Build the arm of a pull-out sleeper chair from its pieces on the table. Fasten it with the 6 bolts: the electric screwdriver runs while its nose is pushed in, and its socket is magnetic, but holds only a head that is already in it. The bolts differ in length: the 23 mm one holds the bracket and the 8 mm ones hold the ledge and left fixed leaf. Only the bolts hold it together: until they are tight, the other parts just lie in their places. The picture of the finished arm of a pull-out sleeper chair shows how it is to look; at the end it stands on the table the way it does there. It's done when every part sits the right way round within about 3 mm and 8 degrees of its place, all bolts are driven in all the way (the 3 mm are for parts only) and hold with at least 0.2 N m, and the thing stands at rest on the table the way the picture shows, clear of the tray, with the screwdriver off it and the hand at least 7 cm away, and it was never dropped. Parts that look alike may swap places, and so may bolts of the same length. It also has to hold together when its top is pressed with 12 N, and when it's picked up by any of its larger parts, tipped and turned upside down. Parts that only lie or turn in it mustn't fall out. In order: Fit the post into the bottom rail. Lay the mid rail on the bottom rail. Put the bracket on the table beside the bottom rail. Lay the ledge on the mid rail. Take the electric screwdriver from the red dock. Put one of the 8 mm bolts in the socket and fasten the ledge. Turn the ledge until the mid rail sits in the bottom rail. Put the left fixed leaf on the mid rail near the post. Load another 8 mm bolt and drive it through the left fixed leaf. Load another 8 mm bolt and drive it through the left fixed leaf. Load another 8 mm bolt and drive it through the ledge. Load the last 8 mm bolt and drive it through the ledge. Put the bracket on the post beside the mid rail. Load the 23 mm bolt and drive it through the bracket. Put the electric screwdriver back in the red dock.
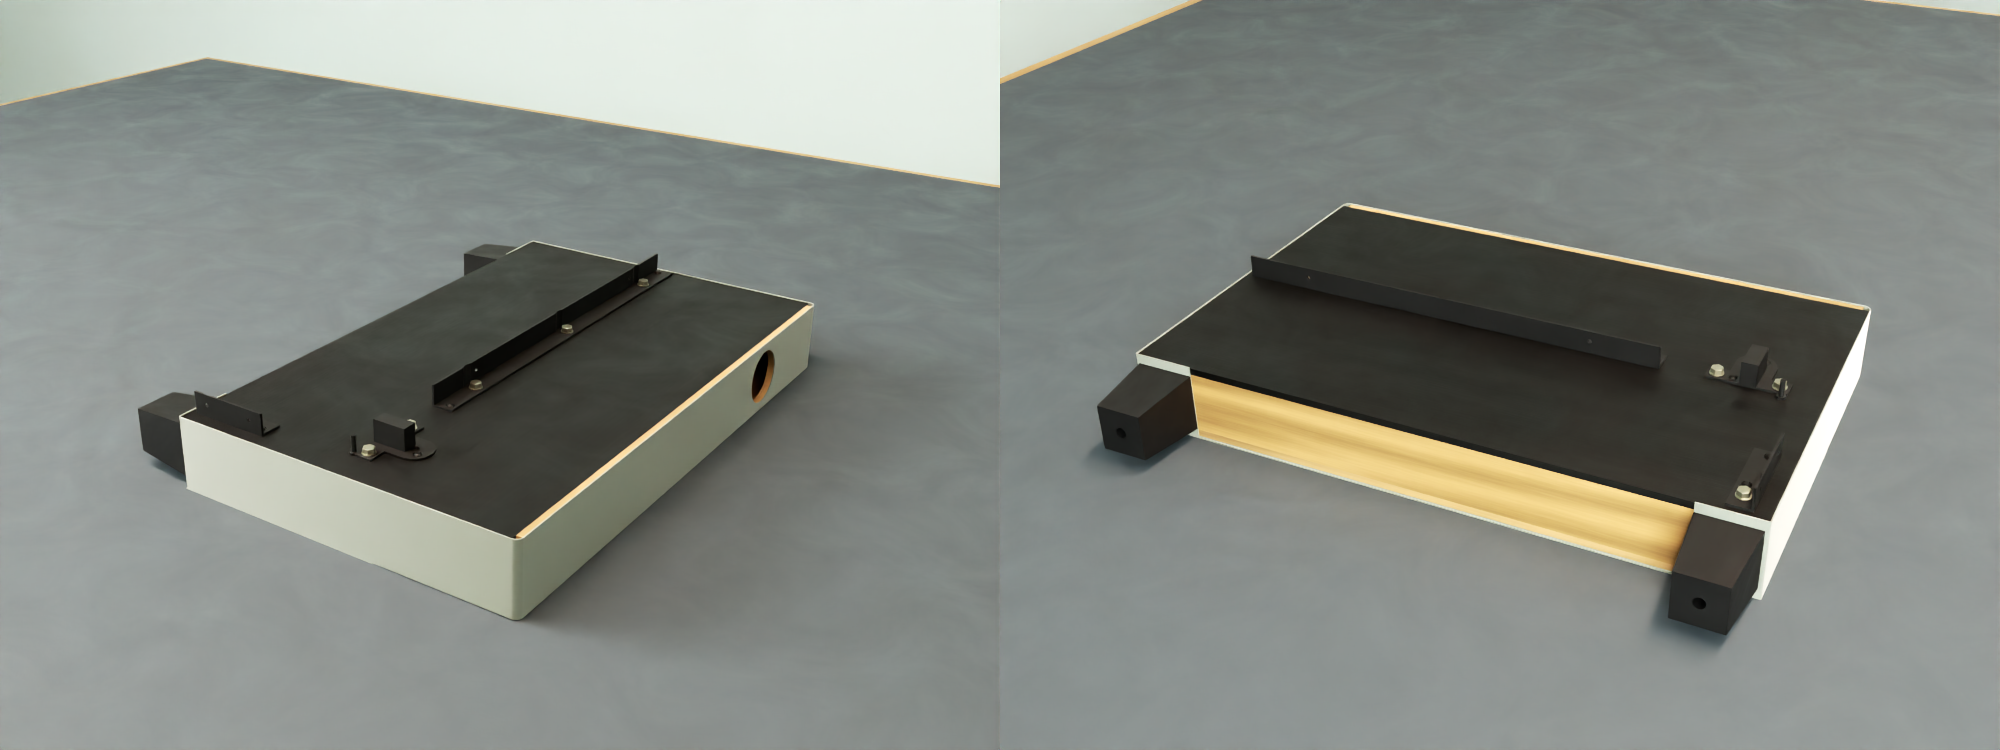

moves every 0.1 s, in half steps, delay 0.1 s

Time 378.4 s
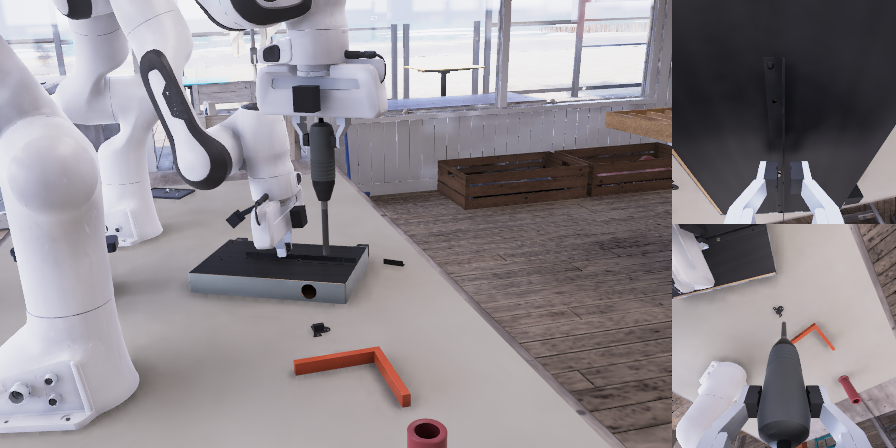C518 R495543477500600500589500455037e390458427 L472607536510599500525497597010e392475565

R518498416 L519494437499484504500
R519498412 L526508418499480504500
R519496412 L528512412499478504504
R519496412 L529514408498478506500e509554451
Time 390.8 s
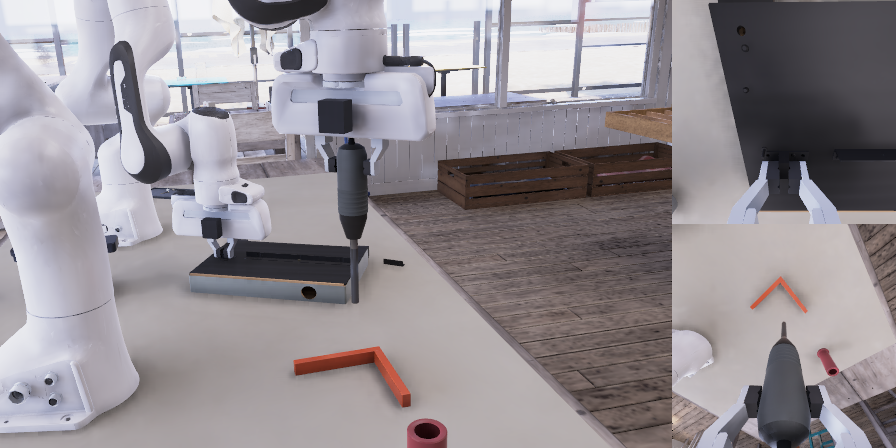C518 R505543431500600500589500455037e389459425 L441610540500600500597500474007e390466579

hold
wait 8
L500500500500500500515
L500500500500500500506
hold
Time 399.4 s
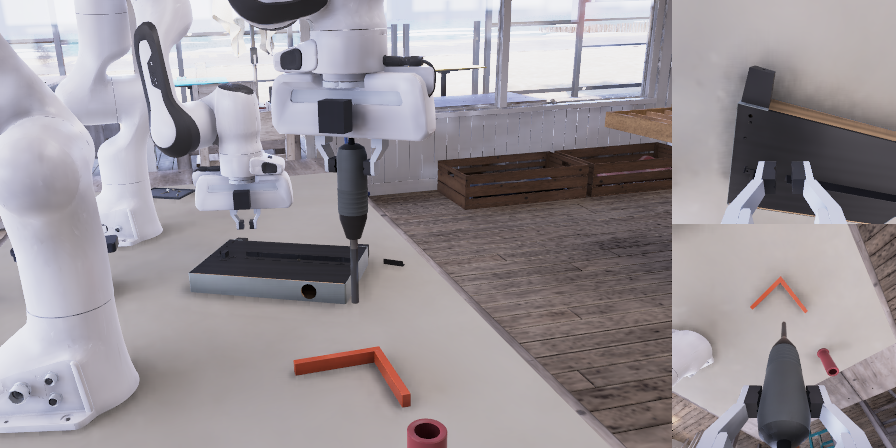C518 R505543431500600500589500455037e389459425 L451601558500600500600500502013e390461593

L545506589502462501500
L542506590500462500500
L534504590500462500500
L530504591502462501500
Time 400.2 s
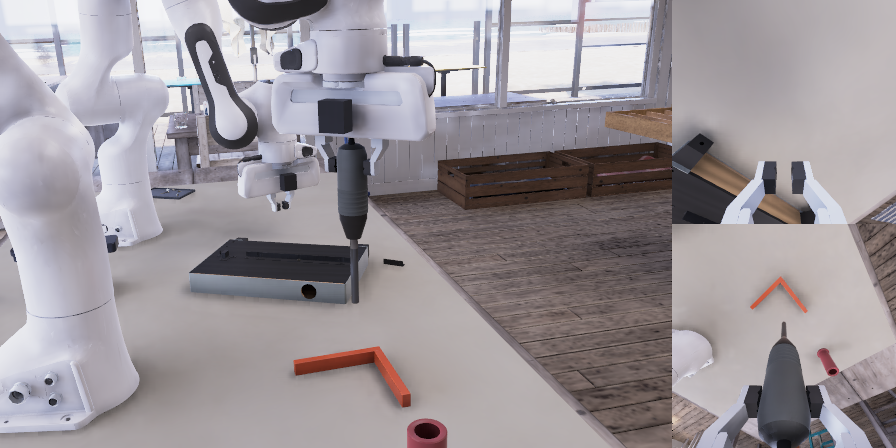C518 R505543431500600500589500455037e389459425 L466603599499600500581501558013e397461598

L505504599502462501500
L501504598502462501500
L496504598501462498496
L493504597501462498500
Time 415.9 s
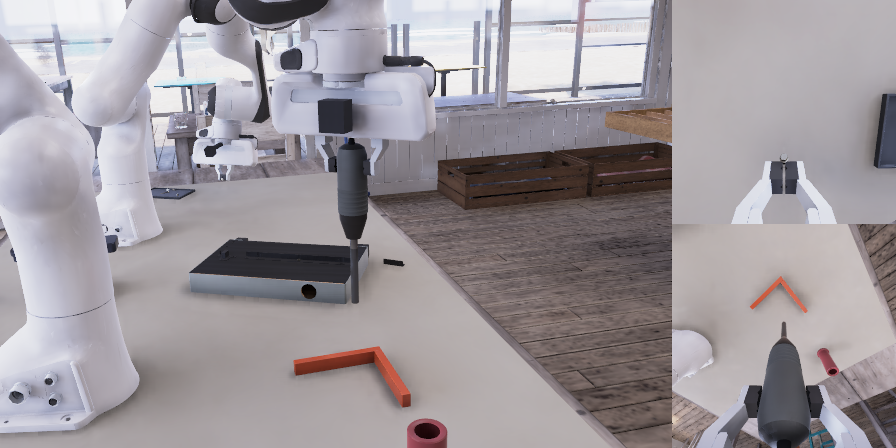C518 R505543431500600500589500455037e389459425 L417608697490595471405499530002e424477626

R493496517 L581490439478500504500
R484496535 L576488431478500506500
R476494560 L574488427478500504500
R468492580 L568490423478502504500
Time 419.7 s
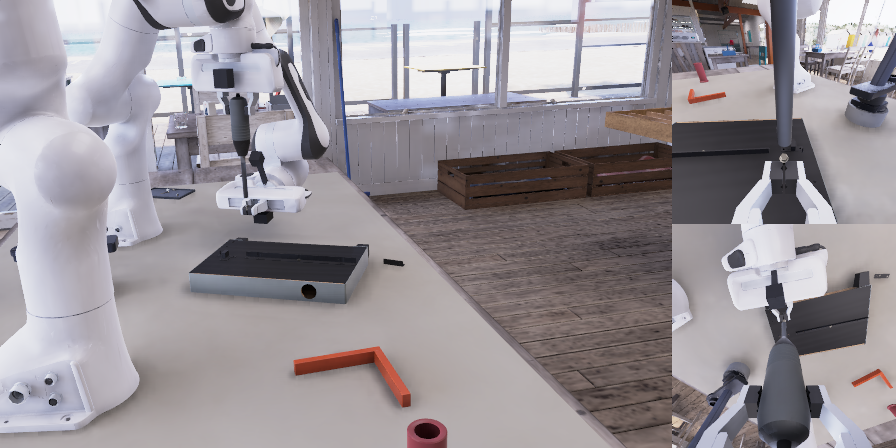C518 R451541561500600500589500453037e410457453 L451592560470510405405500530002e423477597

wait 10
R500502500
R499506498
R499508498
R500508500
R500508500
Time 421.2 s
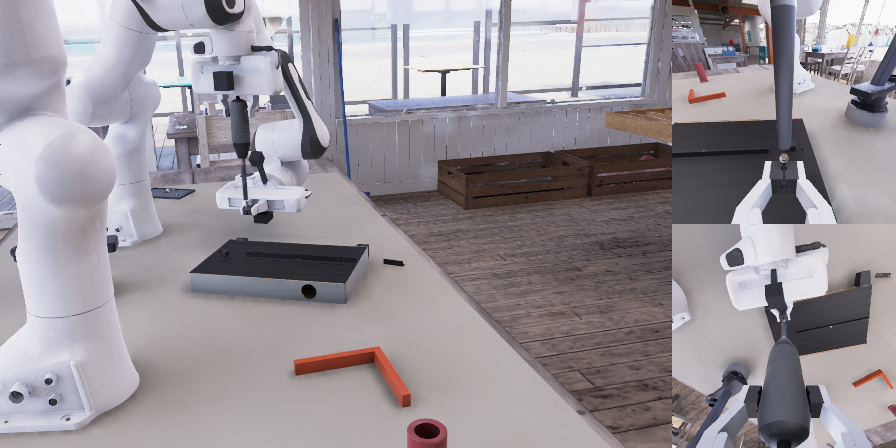C518 R451543560500600500588500453037e410457453 L451592560470510405405500530002e423477597

R500508500 L500498500
R500506500
R500506500
R500504500
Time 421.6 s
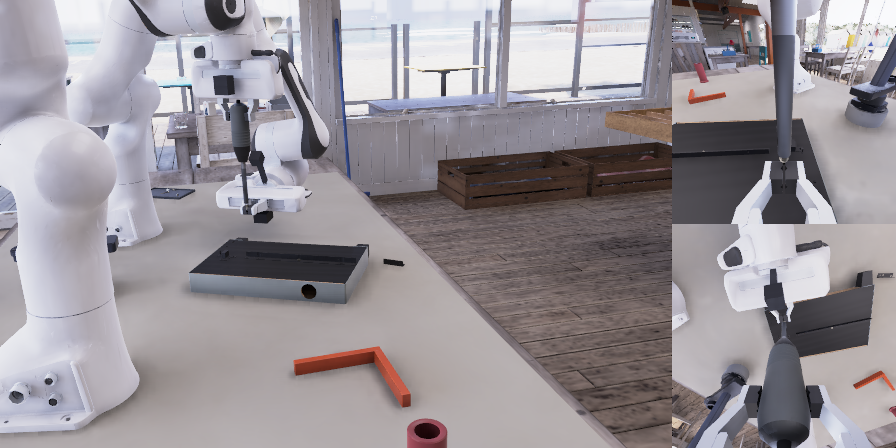C518 R451545561500600500589500453037e410457454 L451592560470510405405500530002e423477597

R500504500
hold
R500504500
hold
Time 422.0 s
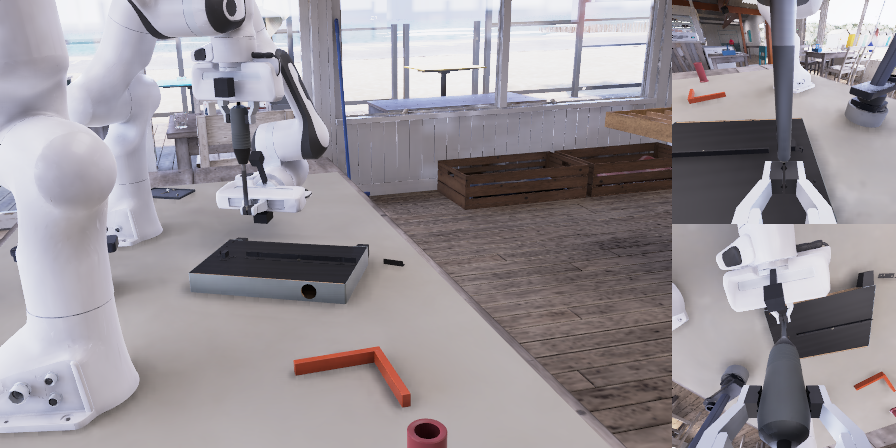C518 R451546561500600500589500453037e411457454 L451592560470511405405500530002e423477597

R501504498
R501504498
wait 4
R500504500
R500506500
R500508500
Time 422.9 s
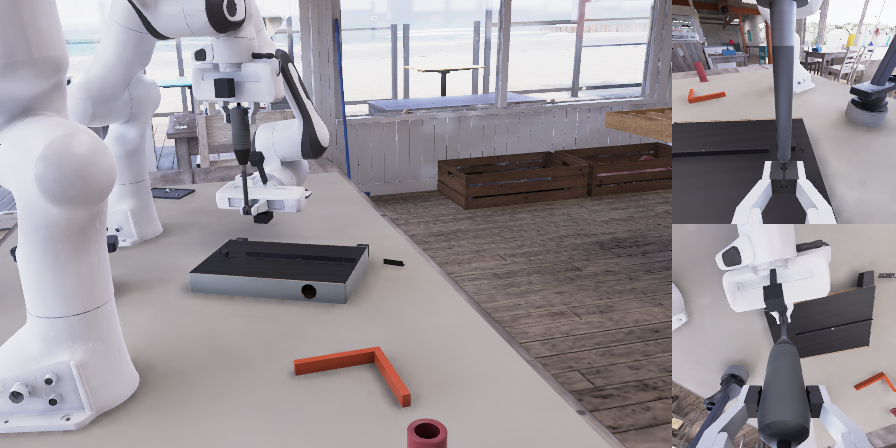C518 R451546561500600500588500453037e411457454 L451592560470510405405500530002e423477597

R498510499
R499510498
R500508500
R500506500
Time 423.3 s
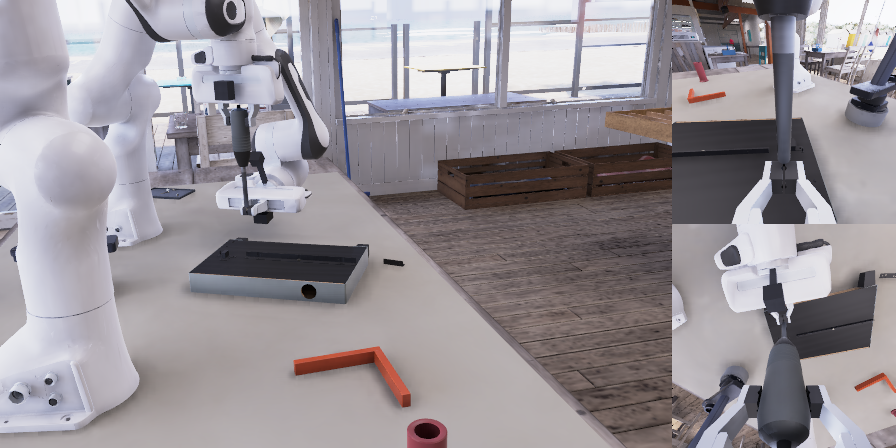C518 R451547560500600500589500454037e411457454 L451593560470511405405500531002e423477597

hold
R501502498500498500500 L500496500500500500506
R500500500500490500500
R500498500500484500500
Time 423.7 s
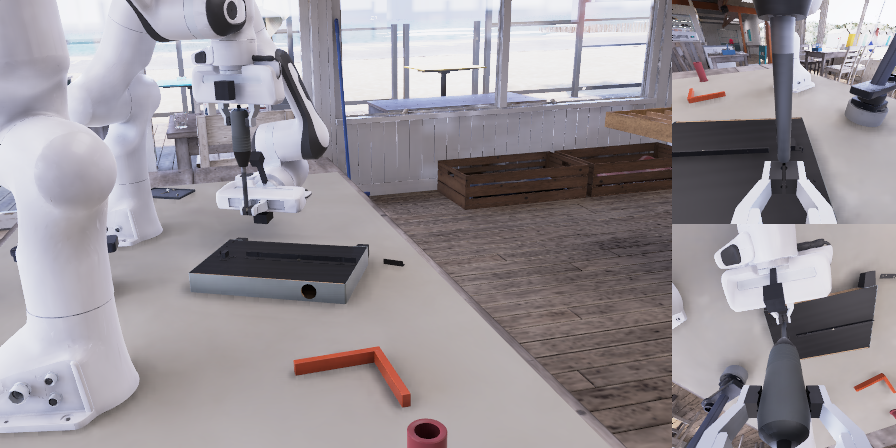C518 R451547560500600500589500454037e411457454 L451593560470511405405500531003e423477597

R498498499500480500500 L500500500
R500500500500484500500 L500498500
L500498500
R500500500
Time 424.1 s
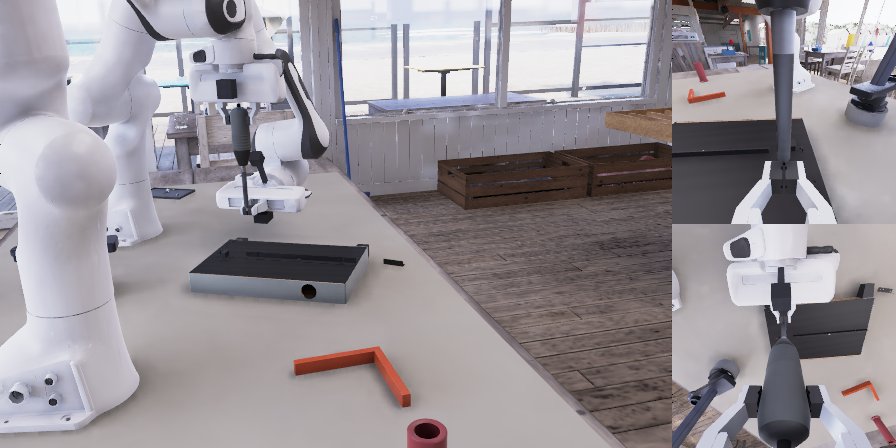C518 R451546561500600500594500466037e411457454 L451592560470511405405500531002e423477597

hold
hold
L500498500500500500515
L500500500500500500505
hold
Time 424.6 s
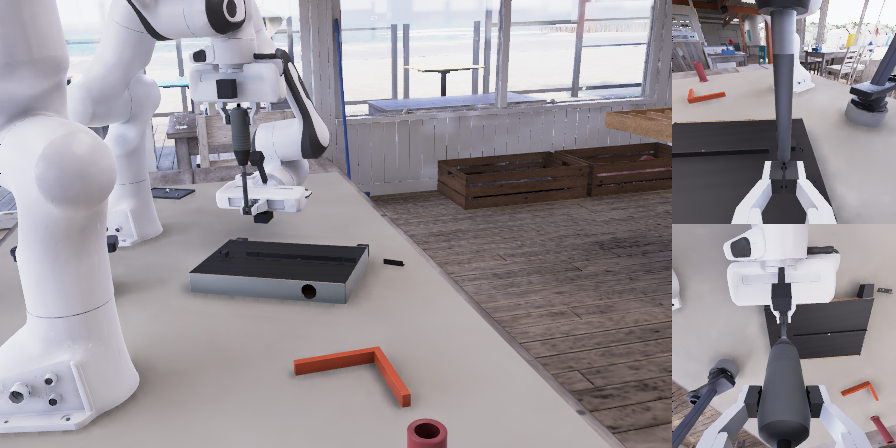C518 R451546560500600500594500466037e411457454 L451592560470511405405500531008e423477597

L500500500500500500496
L500500500500500500497
R499494502 L498500499500500500503
R500494500
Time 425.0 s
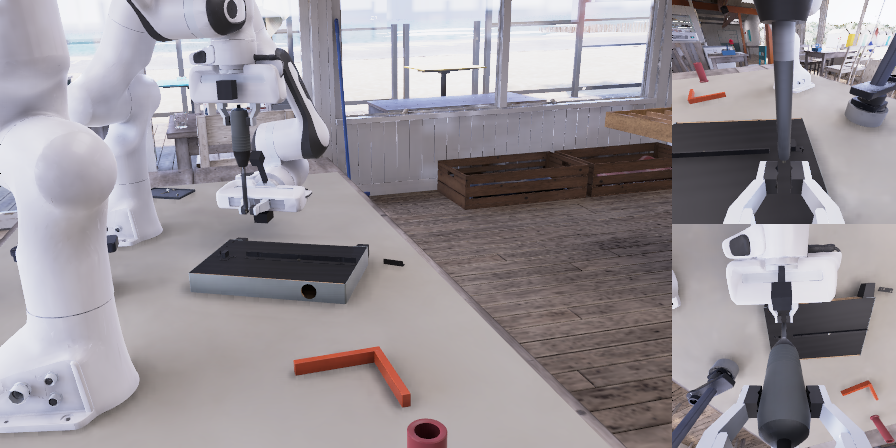C518 R451547560500600499594500466037e411457454 L451592560470511405405500531011e423477597

R499492502
R500490500
R500490500
R502488501
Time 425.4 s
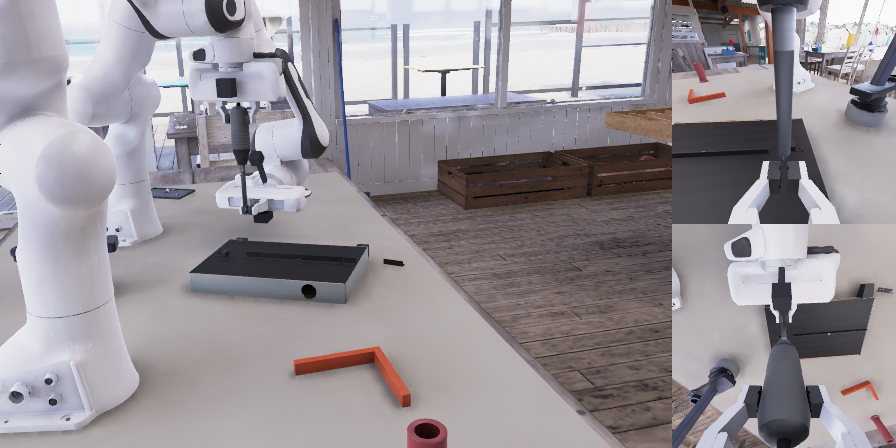C518 R451545560500600500594500466037e411457454 L451592560470511405405500531006e423477597

R502488501
R500484500
R498484499
R499484502
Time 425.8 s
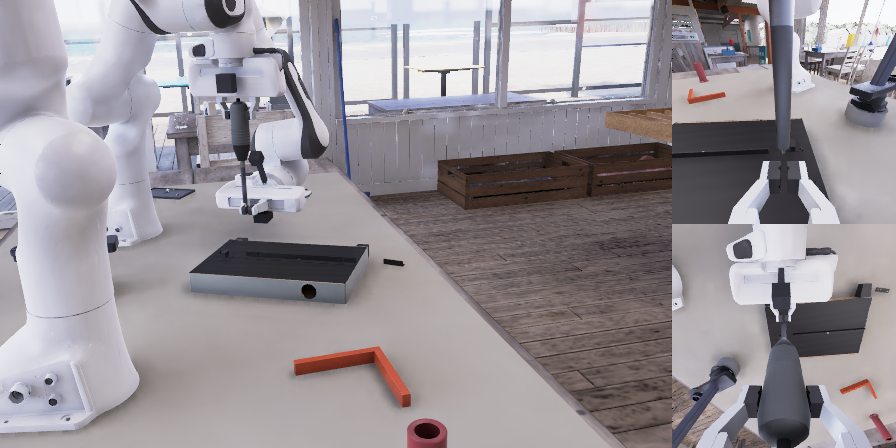C518 R451543560500600500594500466037e410457453 L451592560470511405405500531006e423477597

hold
R500494500
hold
L500500500500500500497
hold
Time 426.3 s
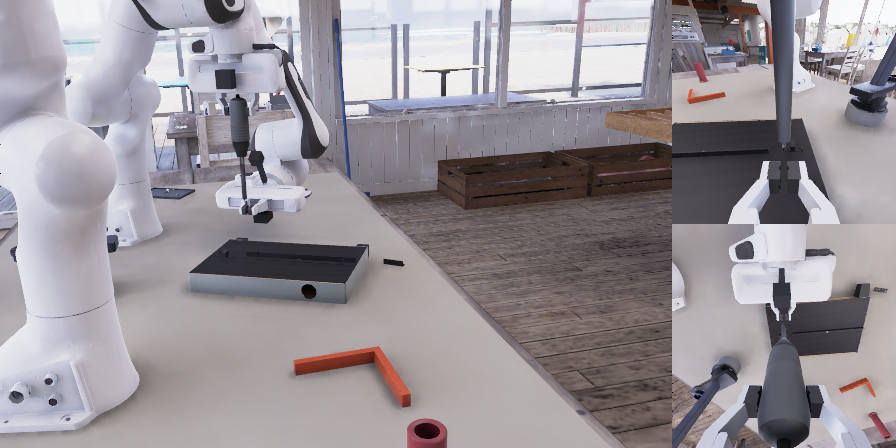C518 R451542560500600500594500466037e410456453 L451592560470511405405500531006e423477597

hold
hold
hold
hold
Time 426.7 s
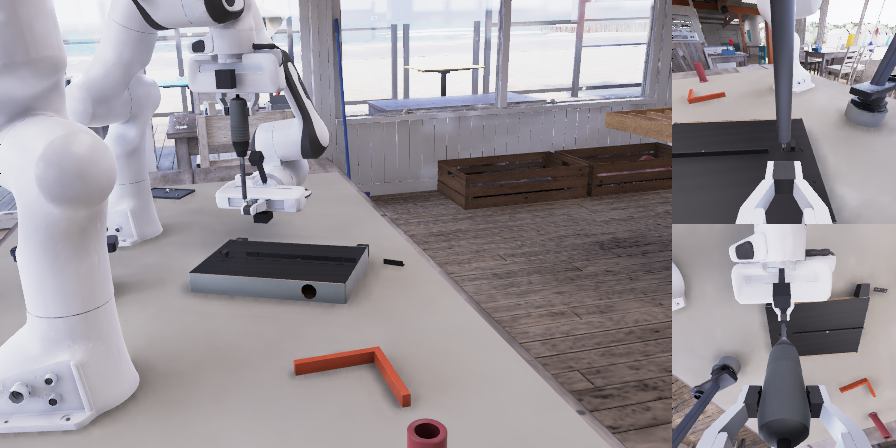C518 R451542560500600500594500466037e410456453 L451592560470511405405500531000e423477597

hold
hold
hold
hold
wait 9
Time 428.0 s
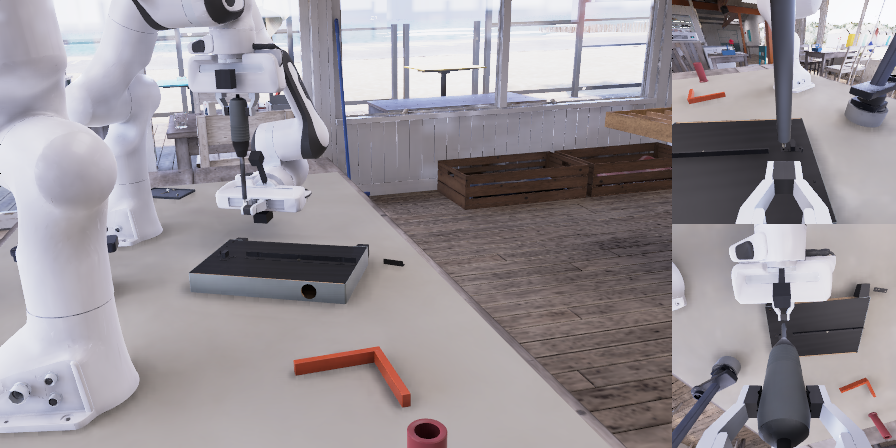C518 R451542560500600500594500466037e410456453 L451592560470511405405500531000e423477597

hold
hold
hold
hold
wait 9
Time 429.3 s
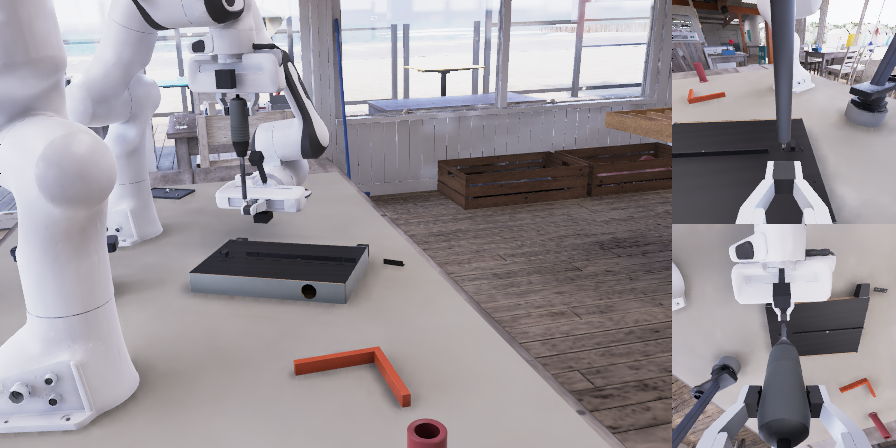C518 R451542560500600500594500466037e410456453 L451592560470511405405500531000e423477597

hold
hold
hold
hold
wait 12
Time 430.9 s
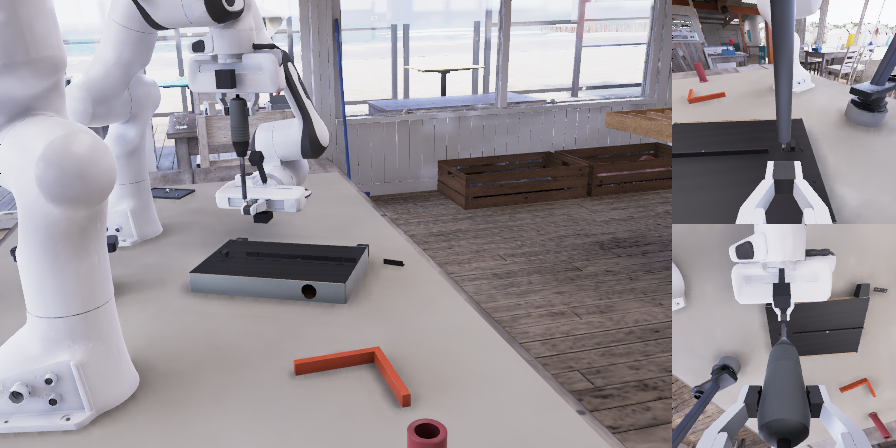C518 R451542560500600500594500466037e410456453 L451592560470511405405500531000e423477597

hold
hold
hold
hold
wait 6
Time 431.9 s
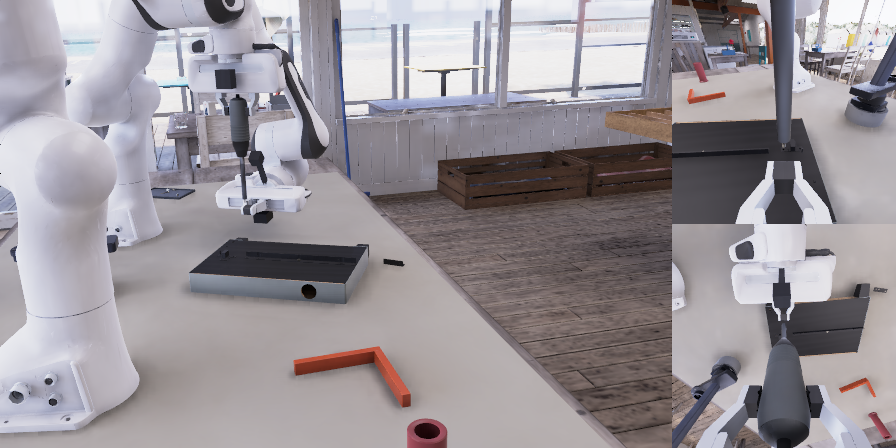C518 R451542560500600500594500466037e410456453 L451592560470511405405500531000e423477597

hold
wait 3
R499498498 L501500502
R498496491 L504500509
R495496480 L506504516504500499500
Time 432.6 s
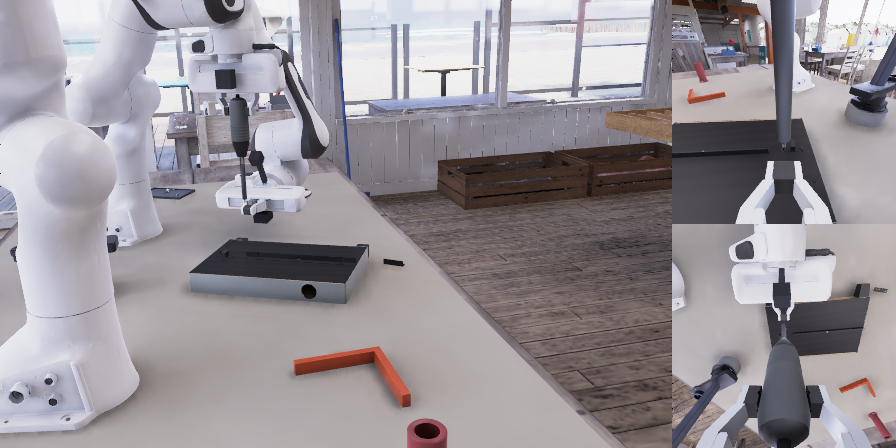C518 R451542560500600500594500466037e410456453 L451592560470511405405500531000e423477597

R488500466 L505510514513500497500
R484512452 L500516500525500492500
R481536447 L494524478541500486500
R482556445 L489530464552498483500
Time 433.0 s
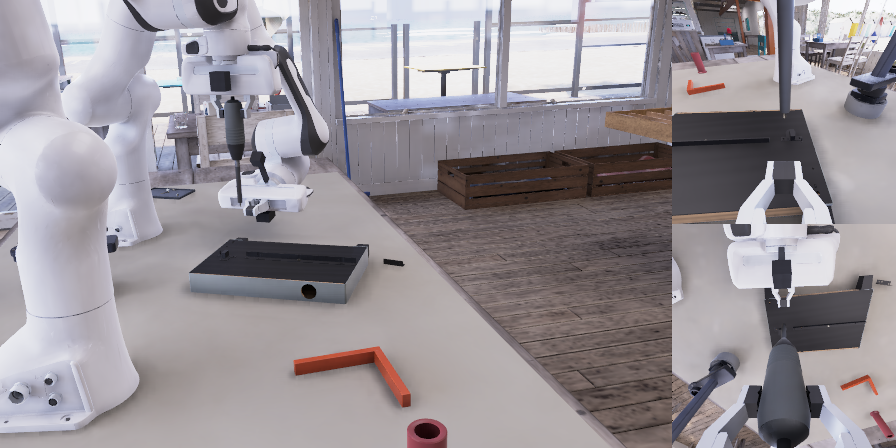C518 R449543554500600500594500466037e404456448 L452594562470520407405500531000e421475597

R483566448 L488534461552498483500
R487560457 L489536472541498486500
R493552471 L494536484525500492500
R497536487 L498532493513500497500
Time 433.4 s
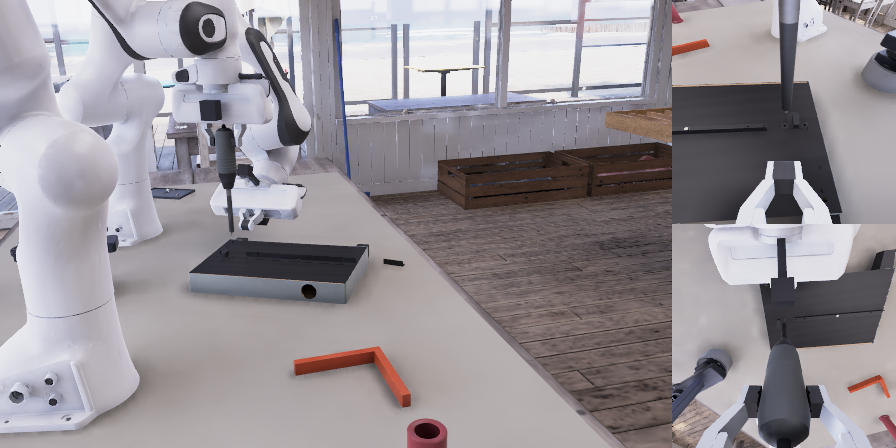C518 R446556543500600500594500466037e400456444 L450601555475552418405500530000e409468594

R499522496 L499522498
R498510499 L498512499
hold
L500502500
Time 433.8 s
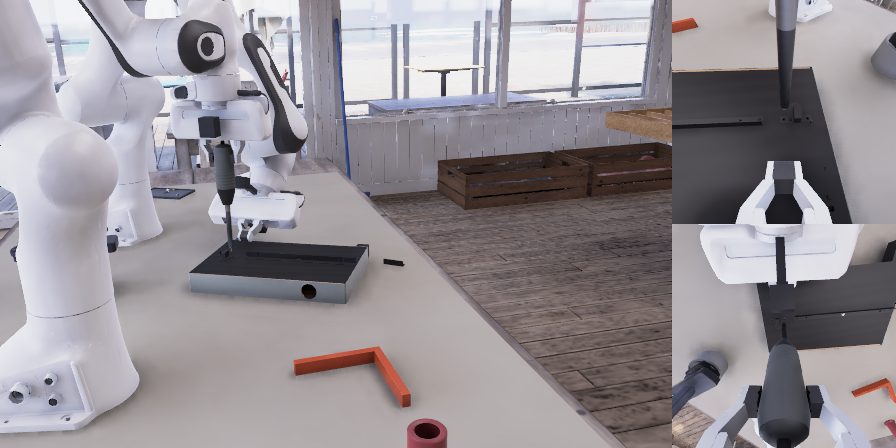C518 R445561541500600500594500466037e401456445 L449606555475557421405500530000e410470591

hold
hold
hold
hold
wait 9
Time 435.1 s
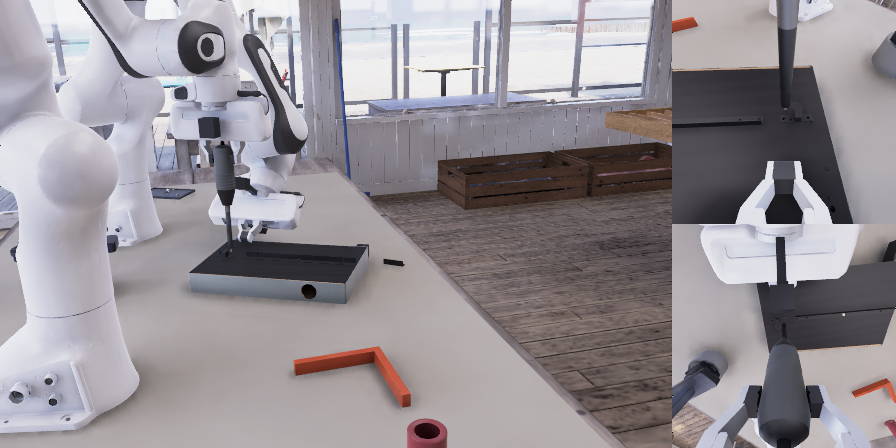C518 R445562541500600500594500466037e401456445 L449606555475557421405500530000e410470591

hold
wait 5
R503500503 L502502501
R504504507 L502504501
R504506507 L501508502
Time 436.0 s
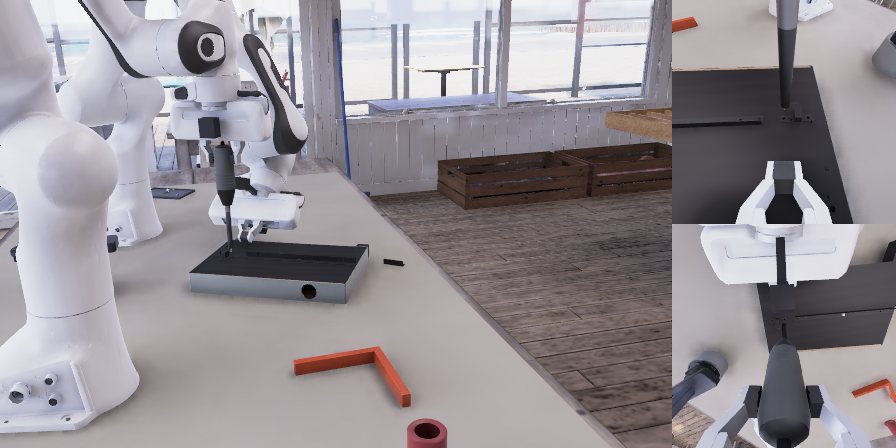C518 R445562542500600500594500466037e402456445 L450606555475557421405500530000e410470591

R501506502 L499508502501500498500
R500506500 L500506500
R500506500 L500504500e501504490
L500504500
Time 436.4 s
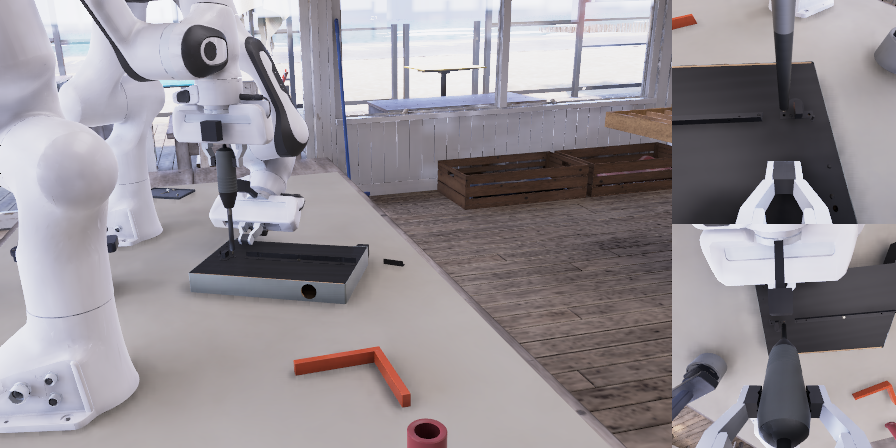C518 R446564542500600500594500466037e403456447 L450608555476557422405500530000e411471590

R500500500 L500504500
L500504500
hold
L500504500
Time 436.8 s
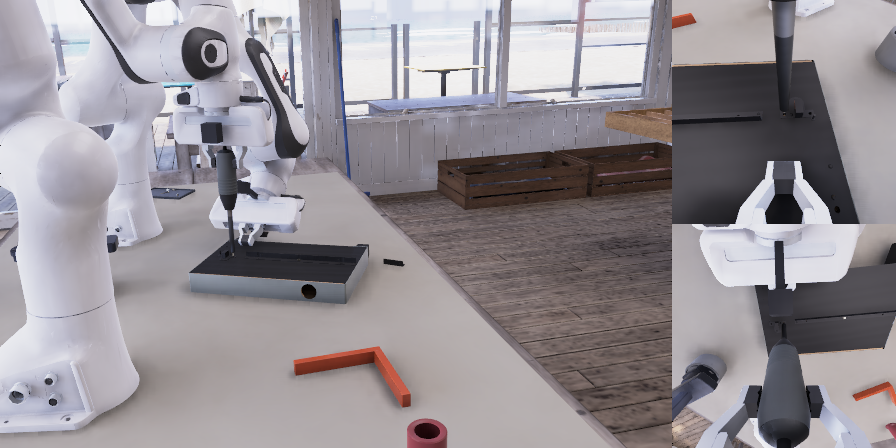C518 R446564542500600500594500466037e404456447 L450608555476557422405500530000e412471589

hold
hold
hold
hold
hold
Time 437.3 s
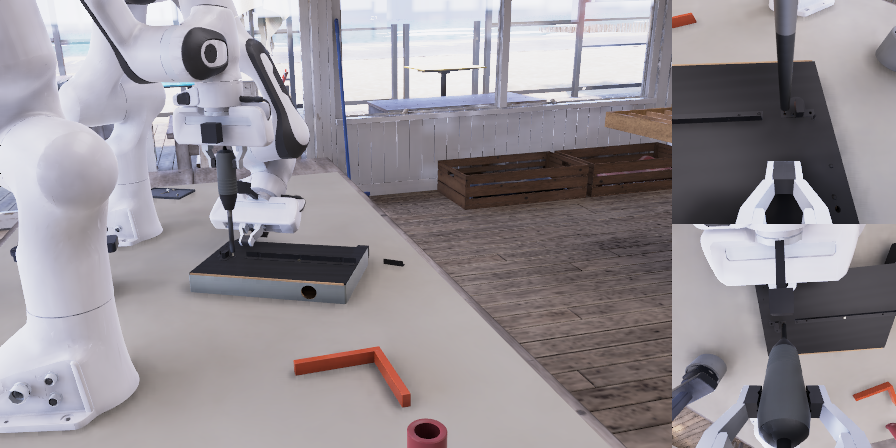C518 R446564542500600500594500466037e404456447 L450609555476557422405500530000e412471589

R500500500
hold
R500502500
hold
R500502500
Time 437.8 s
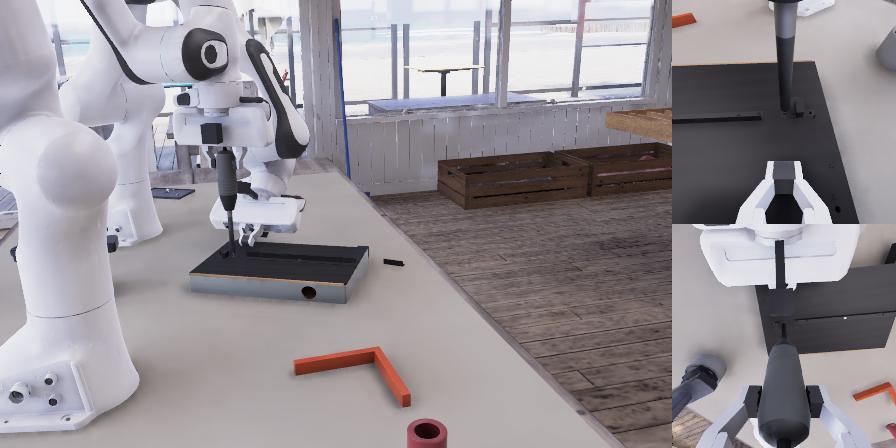C518 R446565542500600500594500466037e404456447 L450609555476557422405500530000e412471588

hold
R500498500 L500500500
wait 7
R500500500
R502502501
hold
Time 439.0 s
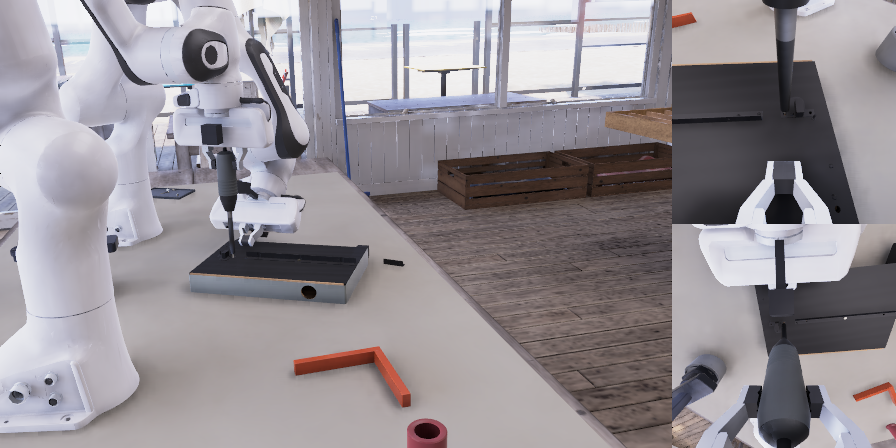C518 R446565542500600500594500466037e404456448 L450609555476557422405500530000e412471589

R501502502
R499502502
R498502501
R496502499
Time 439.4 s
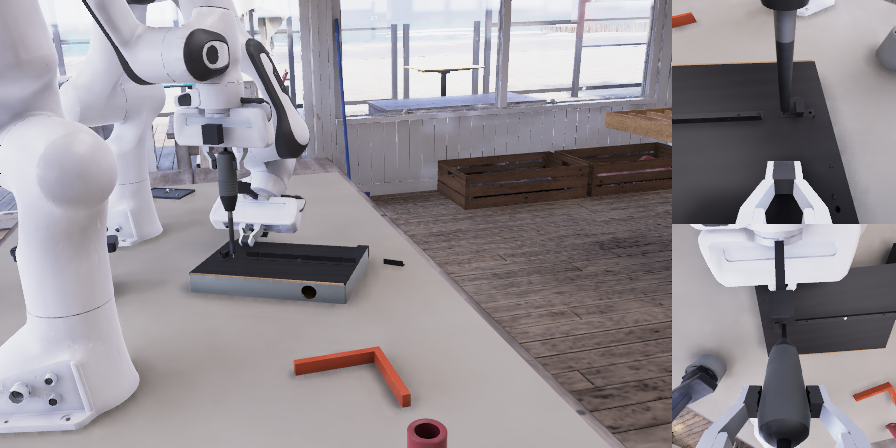C518 R446565543500600499594500466037e404456448 L450609555476557422405500530000e412471588

R497502497
hold
R501502496
R503502497
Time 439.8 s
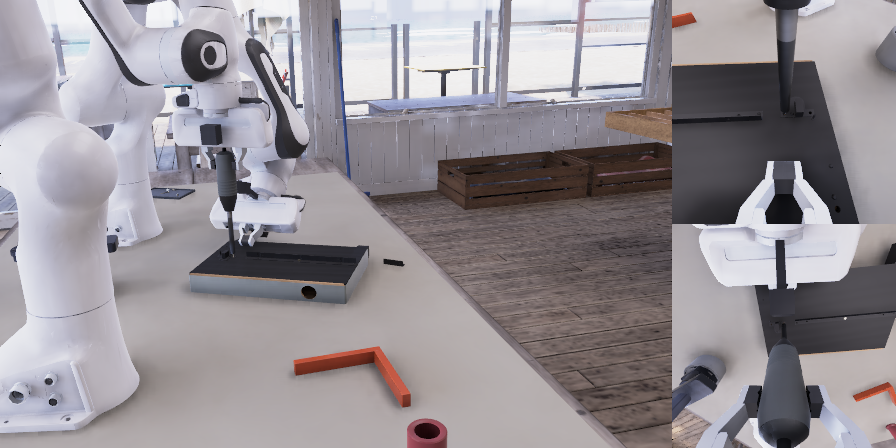C518 R445565542500600500594500466037e404456447 L450609555476557422405500530000e412471589

hold
R504502501
R503504503
R503504505
